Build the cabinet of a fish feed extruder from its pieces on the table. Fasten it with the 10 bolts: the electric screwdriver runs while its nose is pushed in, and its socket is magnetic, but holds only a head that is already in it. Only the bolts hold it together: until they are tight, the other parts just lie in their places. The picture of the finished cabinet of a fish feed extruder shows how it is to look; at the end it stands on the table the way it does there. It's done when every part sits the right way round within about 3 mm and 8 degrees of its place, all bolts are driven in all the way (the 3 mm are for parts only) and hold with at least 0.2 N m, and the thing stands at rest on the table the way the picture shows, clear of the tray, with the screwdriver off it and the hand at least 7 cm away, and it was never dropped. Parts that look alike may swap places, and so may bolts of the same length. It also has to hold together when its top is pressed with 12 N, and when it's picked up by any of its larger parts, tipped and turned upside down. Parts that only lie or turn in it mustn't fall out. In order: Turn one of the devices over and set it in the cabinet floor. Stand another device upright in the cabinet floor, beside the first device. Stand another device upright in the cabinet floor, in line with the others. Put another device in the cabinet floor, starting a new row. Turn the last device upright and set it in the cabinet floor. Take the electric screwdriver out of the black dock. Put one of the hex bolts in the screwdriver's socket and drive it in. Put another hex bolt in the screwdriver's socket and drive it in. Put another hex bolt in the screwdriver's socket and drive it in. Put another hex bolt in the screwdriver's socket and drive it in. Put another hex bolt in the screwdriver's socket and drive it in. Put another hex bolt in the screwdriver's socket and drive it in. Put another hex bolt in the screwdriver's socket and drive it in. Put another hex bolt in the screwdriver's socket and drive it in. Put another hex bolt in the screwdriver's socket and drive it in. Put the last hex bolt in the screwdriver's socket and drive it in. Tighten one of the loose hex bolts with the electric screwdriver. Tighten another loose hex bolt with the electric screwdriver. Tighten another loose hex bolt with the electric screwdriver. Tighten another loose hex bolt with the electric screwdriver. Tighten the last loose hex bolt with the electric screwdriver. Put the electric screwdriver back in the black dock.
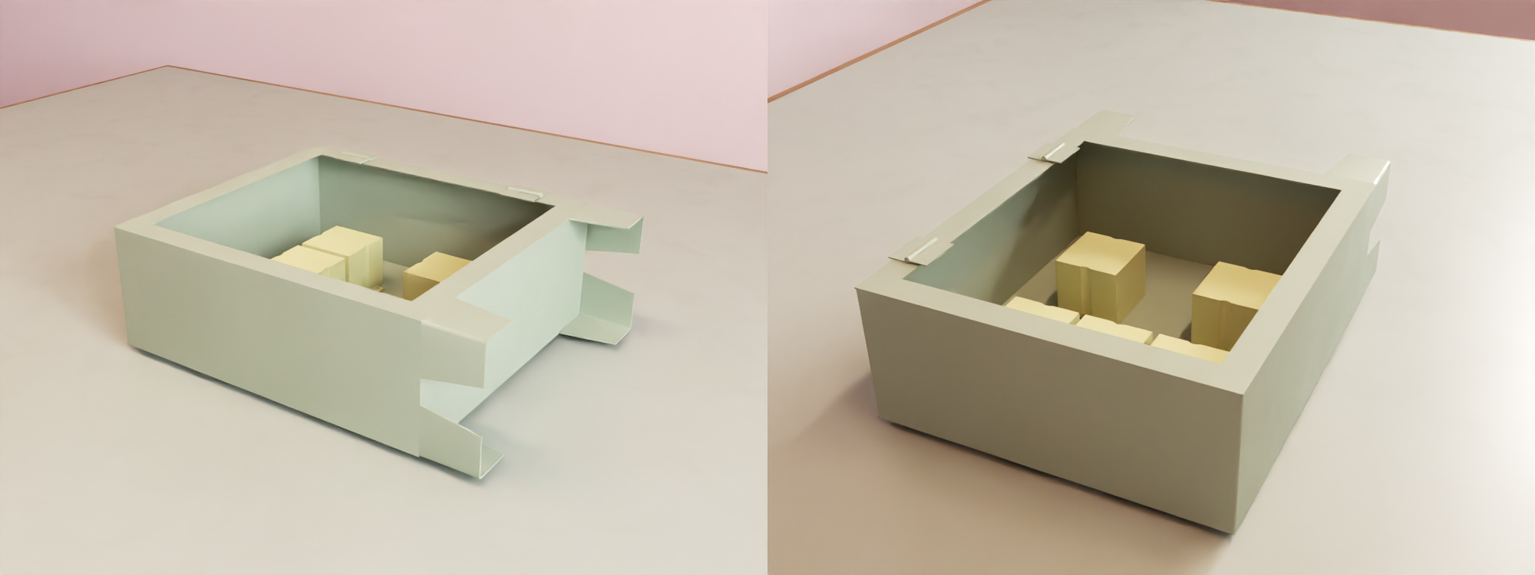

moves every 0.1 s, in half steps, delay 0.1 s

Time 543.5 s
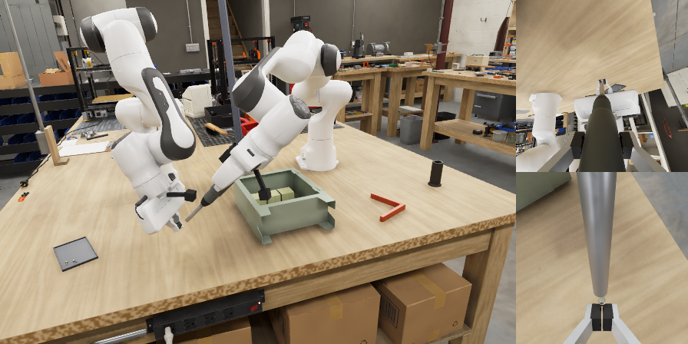C522 R440626460541591490476500403002e399492530 L474591452431571517468491406037e545524554

L489514499520480496500
R500498500 L490508501512490498500
hold
L496498501
L498496501500498500500
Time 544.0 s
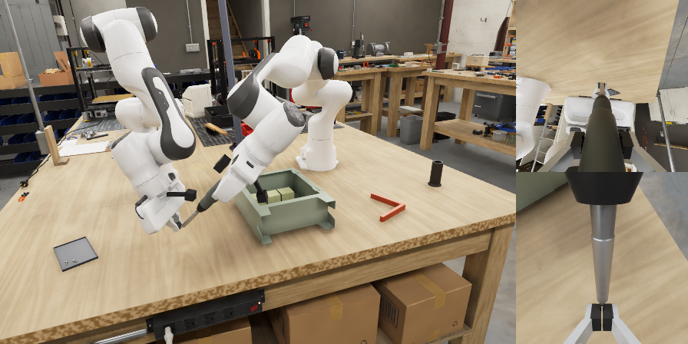C522 R440625460541591490476500403002e399492530 L470595452431571517483507402037e543526553

L498500501
L502502499
L503504500
L503500503
L498496504
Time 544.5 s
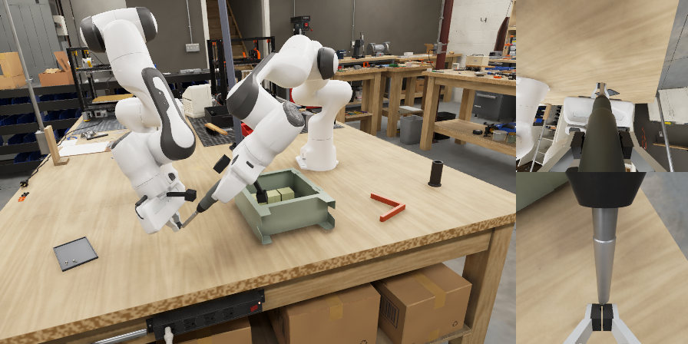C522 R440626460541591490476500403002e399492530 L470595452431571516484507402037e543526553

L494496500
L496498495
L500502494
L503504497
L503504503
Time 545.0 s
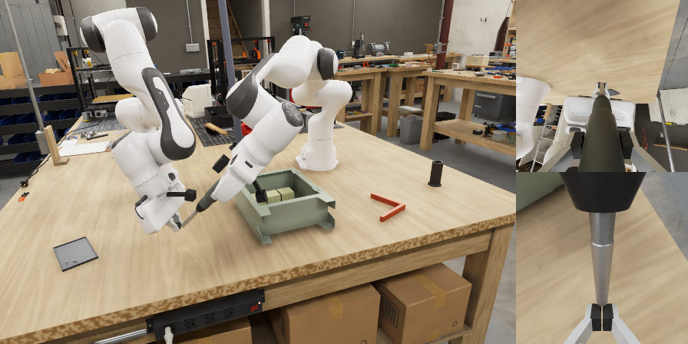C522 R440626460541591490476500403002e399492530 L470595452431571517483508402037e543527553

L501500504
L497496503
L496498498
L497500497503498500500
L500504497510490499500
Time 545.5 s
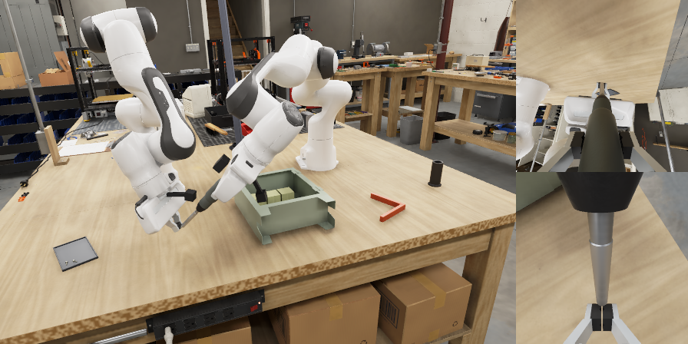C522 R440626460541591490476500403002e399492530 L470595453432571517484507402037e543526553

L500502500516482497500
L497502503519478494500
L496500501520476493500
L497500500522478495500
L497500500517480496500
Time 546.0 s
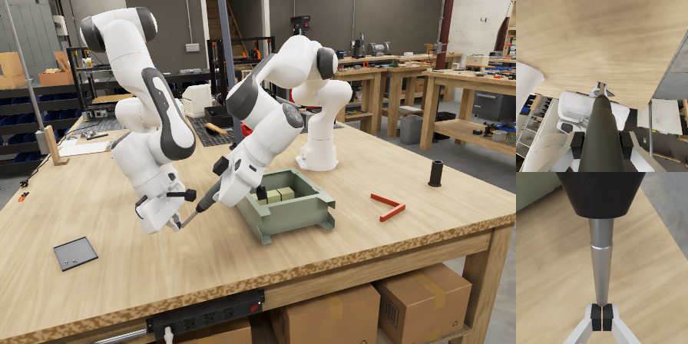C522 R440626460541591490476500403002e399492530 L470596453431570517499523403037e542526553

L497500500510488497500
L497500500
hold
hold
hold
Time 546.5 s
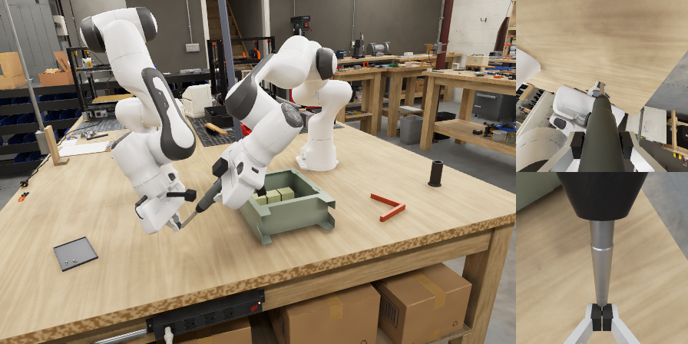C522 R439626460541591490476500403001e399492530 L470596453431571517509531405037e542527553

hold
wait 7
R500500500500500500514
R500500500500500500508
hold
hold
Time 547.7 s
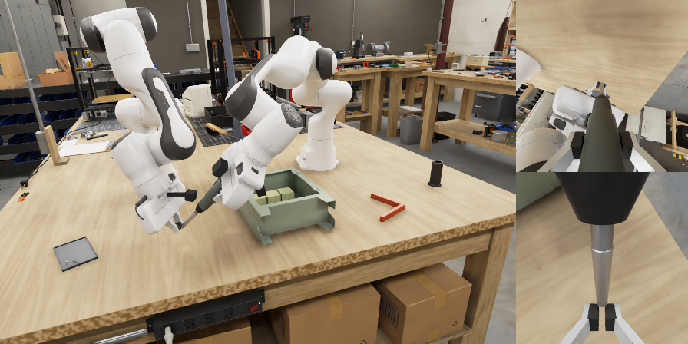C522 R440626460541591490476500403012e399492530 L469596453432571517509531405037e542527553

L502494499
L506490498
L514484498
L530474501499500496500
L541466515497500487500e502452527
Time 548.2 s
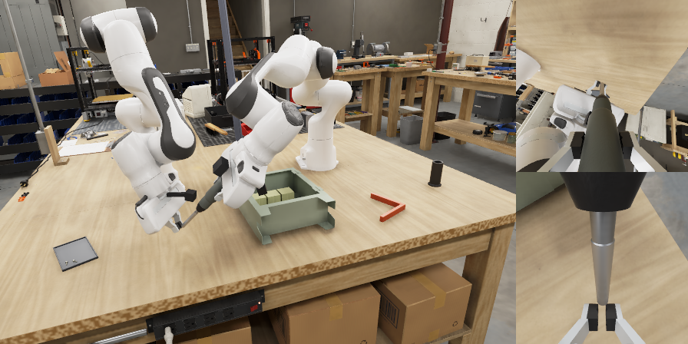C522 R440626460541591490476500403008e399492530 L471595453432571517509531405037e543526554

L552458540493500477500
R499500498500502500500 L556456563493500467500
R495500497502506499500 L562454573490500461500
R489500493504514499500 L563454577491502458500
R481498487510524499500 L562452576492502457500
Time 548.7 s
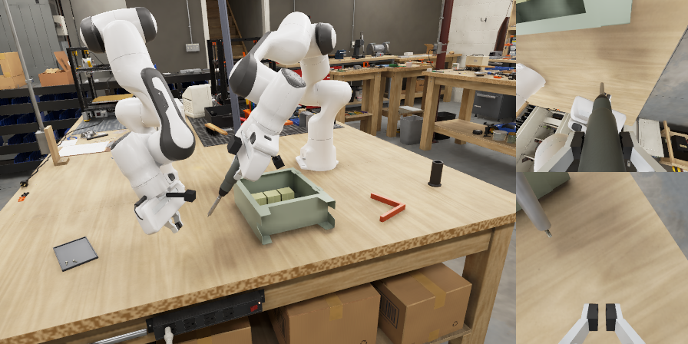C522 R439626460541591490475501403008e399492529 L484585464449585511516522404037e544506568

R473500478517534499500 L561452574492500457500
R461502470521546497500 L559454576492500457500
R456502467523556496500 L558460574492502460500
R452502462525562495500 L554474567493502461500
R450502466527564495500 L544500552494500468500
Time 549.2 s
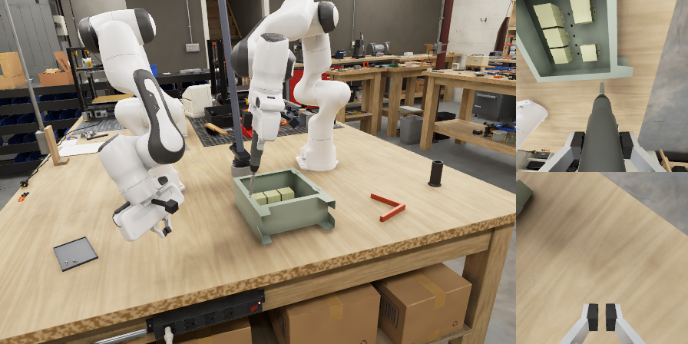C522 R431626453540591490443516420008e398493528 L500573484484599503521506402037e551490590

R447500469526564496500 L525536529497500481500
R445496476525564495500 L509562511
R445500484525564495500 L503566503
R443502491525562495500 L502552499
R441504492525562495500 L502534499499500498500
